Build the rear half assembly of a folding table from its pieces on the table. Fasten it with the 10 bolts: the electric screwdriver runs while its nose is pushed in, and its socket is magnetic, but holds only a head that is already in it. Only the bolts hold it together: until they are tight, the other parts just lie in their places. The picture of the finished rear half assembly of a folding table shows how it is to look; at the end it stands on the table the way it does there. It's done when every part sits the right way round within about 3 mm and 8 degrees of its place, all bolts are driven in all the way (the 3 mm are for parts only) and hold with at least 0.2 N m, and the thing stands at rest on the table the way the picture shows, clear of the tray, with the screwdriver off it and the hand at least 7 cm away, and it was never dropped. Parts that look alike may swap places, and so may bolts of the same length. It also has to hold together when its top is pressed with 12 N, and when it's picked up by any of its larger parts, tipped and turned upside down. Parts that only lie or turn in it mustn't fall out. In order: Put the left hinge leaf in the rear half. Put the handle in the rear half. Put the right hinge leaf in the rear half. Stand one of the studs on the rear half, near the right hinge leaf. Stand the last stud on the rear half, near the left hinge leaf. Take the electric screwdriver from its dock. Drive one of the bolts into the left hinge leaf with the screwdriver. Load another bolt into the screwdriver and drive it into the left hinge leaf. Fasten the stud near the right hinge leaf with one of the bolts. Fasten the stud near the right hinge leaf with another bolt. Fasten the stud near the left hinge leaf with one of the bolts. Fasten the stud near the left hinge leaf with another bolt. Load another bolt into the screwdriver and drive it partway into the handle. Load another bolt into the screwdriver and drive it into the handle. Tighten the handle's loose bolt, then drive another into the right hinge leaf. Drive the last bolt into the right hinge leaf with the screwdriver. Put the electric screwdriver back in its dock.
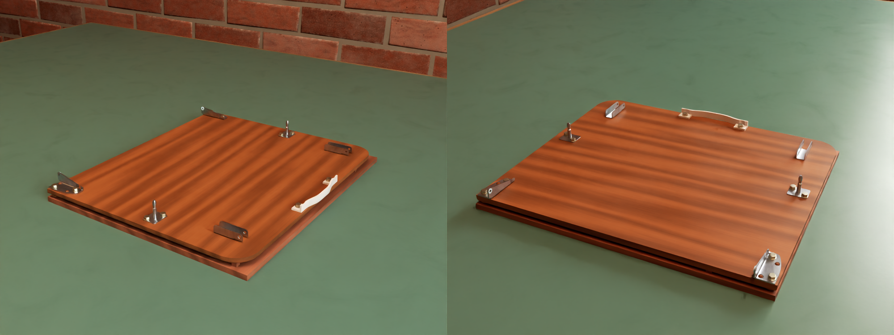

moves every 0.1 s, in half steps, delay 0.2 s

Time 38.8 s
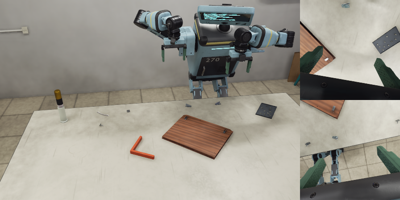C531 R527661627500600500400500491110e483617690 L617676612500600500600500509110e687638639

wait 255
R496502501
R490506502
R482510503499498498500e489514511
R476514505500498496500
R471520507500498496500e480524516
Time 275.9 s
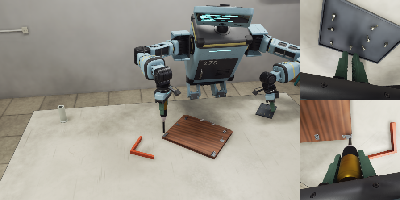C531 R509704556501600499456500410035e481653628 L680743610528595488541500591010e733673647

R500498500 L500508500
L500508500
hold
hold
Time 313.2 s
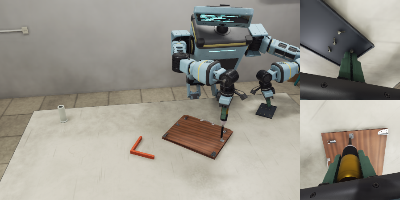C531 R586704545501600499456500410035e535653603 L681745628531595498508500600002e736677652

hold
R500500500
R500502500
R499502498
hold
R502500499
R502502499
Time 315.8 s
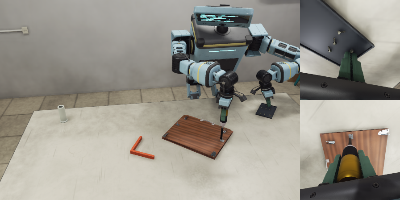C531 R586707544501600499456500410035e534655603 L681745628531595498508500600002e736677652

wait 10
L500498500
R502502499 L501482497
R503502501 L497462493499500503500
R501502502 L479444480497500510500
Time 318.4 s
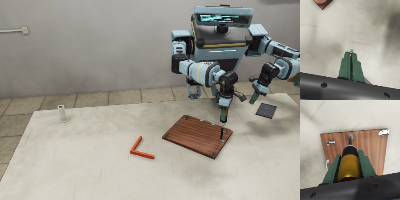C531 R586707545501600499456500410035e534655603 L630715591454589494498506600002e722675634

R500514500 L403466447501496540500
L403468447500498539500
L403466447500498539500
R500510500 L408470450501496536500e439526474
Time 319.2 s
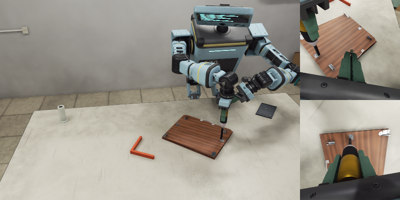C531 R586708545501600499456499410035e534655603 L593701571418556494493501600002e698686622

L494500496
hold
hold
hold
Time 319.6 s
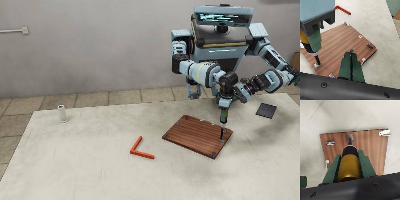C531 R586708545501600499456499410035e534655603 L591701570415553492492501600002e696687622

hold
hold
R499510498
hold
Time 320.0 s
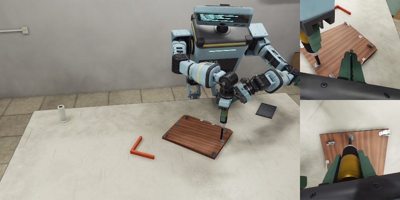C531 R586708545501600499456499410035e534655603 L591701570415553493492501600002e696687622

R500508500
R500508500
hold
R498510501
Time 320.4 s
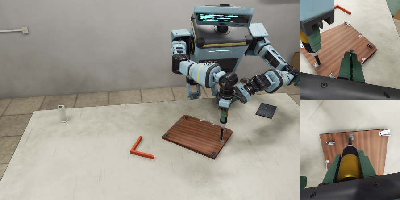C531 R586708545501600499456499410035e534655603 L591701570415553493492501600002e696687622

hold
hold
R500510500
hold
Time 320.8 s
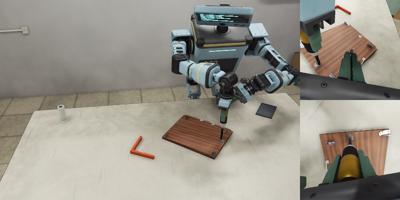C531 R586708545501600499456499410035e534656603 L591701570415553493492501600002e696687622

hold
hold
hold
hold
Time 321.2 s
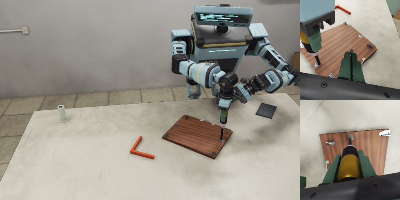C531 R586708545501600499456499410035e534656603 L591701570415553493492501600002e696687622

hold
hold
hold
hold
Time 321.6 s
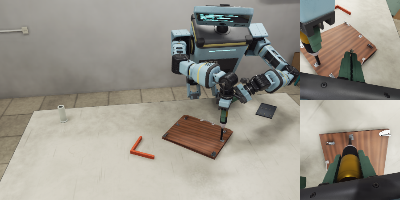C531 R586709545501600499456499410035e534656603 L591701570415553493492501600002e696687622

hold
hold
hold
hold
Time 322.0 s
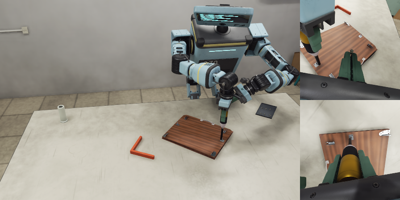C531 R586709545501600499456499410035e534656603 L591701570415553493492501600002e696687622

hold
hold
hold
hold
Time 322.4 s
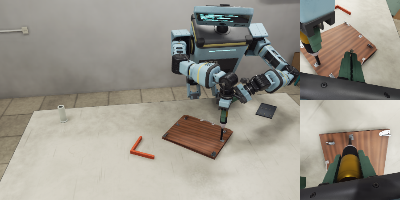C531 R586709545501600499456499410035e534656603 L591701570415553493492501600002e696687622

hold
R500502500503496501500
R500494500503492501500
R501494502500488500500
R499496503500488500500
R498494501502498499500
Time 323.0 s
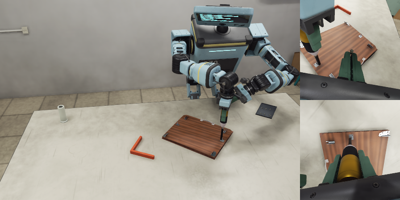C531 R586708545501600499461499408035e534655603 L591701569415553493492501600002e696687622

R498492501502508499500
R501492502501502502500
R501490502501492502500
R499490503501498502500
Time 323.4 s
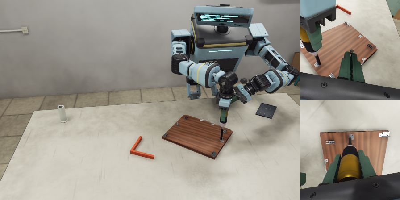C531 R586707545501600499462500407035e534655603 L591701569415553493492501600002e696687622

R500494500500510500500
R500494500
R500492500500498500500
hold
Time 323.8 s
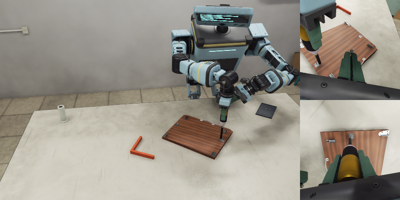C531 R586706545501600500459500409035e534655603 L591701569415553493492501600002e696687622

hold
hold
hold
hold
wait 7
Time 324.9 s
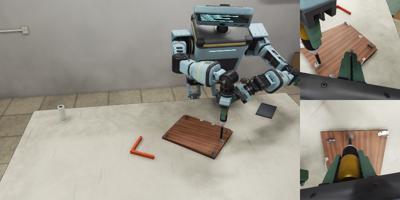C531 R586705545500600500461500408035e534654603 L591701569415553493492501600002e696687622

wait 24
R503484501
R503464501
R502438510500510500500
R502418521500524500500e490454506
R501406532500540500500
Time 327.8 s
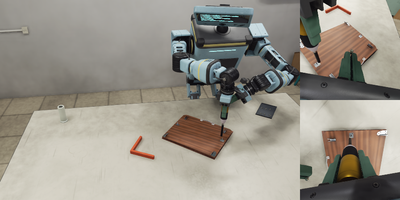C531 R586696546500600500456500410035e535651603 L591701569415553493492501600002e696687622

R505410541500554500500
R509416546499560498500
R508422548500562500500e486454514
R506420549502564499500
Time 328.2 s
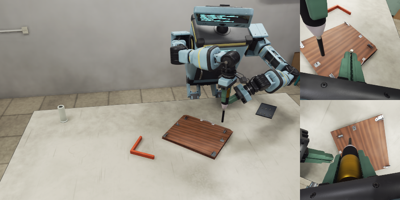C531 R587677555501600499424500435035e531641605 L591701569415553493492501600002e696687622

R506418549502564499500
R507424547500564500500e495450519
R509434541500562500500e499440524
R509464529500546500500
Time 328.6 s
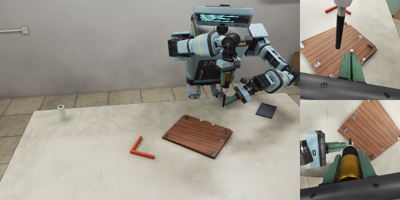C531 R589663564500600499404500472035e529631609 L591701569415553493492501600002e696687622

R506502515500524500500
R501516504
R499508498500502500500
hold
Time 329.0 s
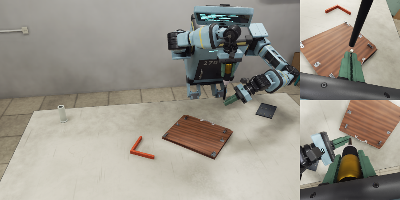C531 R590660568500600499400500494035e529626611 L591701569415553493492501600002e696687622

hold
L500500500
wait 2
R501498502
hold
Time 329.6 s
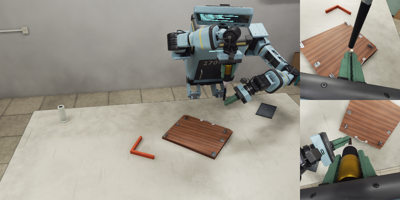C531 R590660568500600499400500494035e529627610 L591701569415553493492501600002e695687622

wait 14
L499496498
L499494496
L499490496
L499490496
L499492498
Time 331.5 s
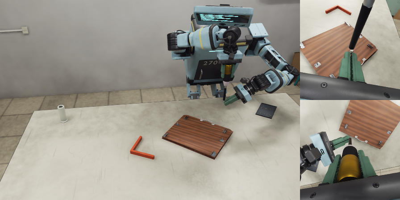C531 R590660568500600499400500494035e529627610 L591700569415553493492501600002e695686622

L500496500
L500496500
L500496500
L500496500
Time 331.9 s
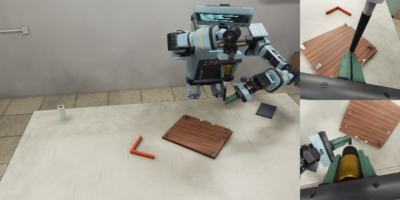C531 R590660568500600499400500494035e529627610 L591699568415553493492501600002e695686621

R500498500 L500496500
L500498500
hold
hold
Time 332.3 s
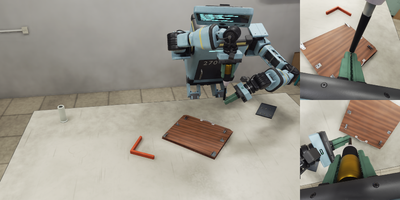C531 R590660568500600499400500494035e529626610 L591698568416553493492501600002e695685621

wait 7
R500498500500488500500
R501498502500454500500
R501500502500426500500
R498500501500414500500e497510497
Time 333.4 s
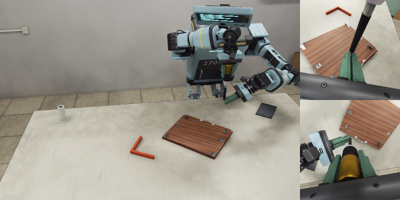C531 R590660568500600499404500471035e529627610 L591698568416553493492501600002e695685621

R498500501500410500500e496498501 L500498500
R499500503500408500500e497492503
R501498502500416500500
R500500500503434501500
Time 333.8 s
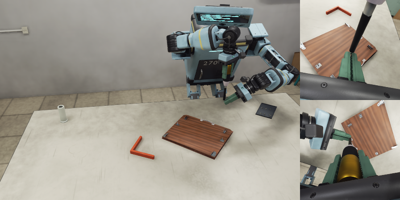C531 R590660569501600499437500423035e528628610 L591698568416553493492501600002e695686621

R500498500502460499500
R500498500500496500500e499494503
R499498503500518500500
hold
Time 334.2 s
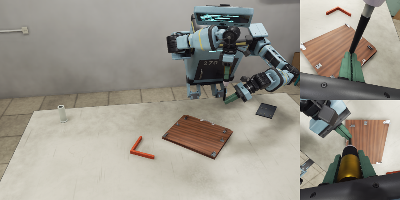C531 R590660568501600499460500408035e528629610 L591698568415553493492501600001e695685621

hold
hold
hold
hold
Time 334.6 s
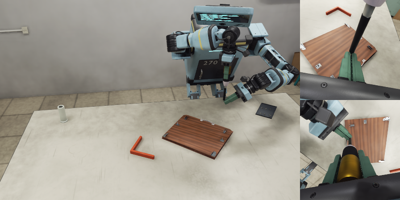C531 R590660569501600499457500410035e528628610 L591698568415553493492501600001e695685621

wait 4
R500498500503500501500
hold
hold
hold
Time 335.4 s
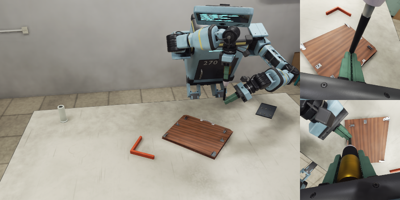C531 R590660568501600500457500410035e528628610 L591698568415553493492501600001e695685621

hold
hold
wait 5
L500502500500500500514
L500502500500500500510
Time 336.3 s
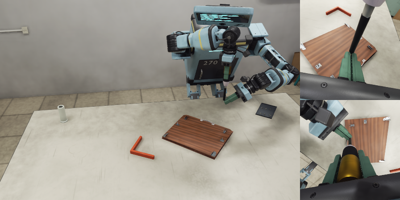C531 R590660568501600499457500410035e528628610 L591698568415553493492501600001e695685621

L500500500
hold
hold
hold
R500496496 L508496503
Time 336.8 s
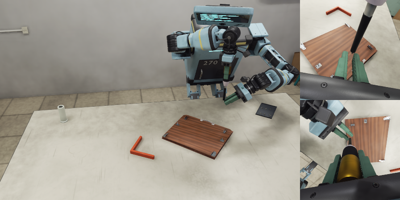C531 R590660569501600500457500410035e528628610 L591698568415553493492501600011e695685621

R499494487 L526492507
R499508475 L550494513496504495500
R498542456498502501500 L574506525489510483500
R499570441 L588522535485514472500
R498580434500500500500 L589540541481520462500
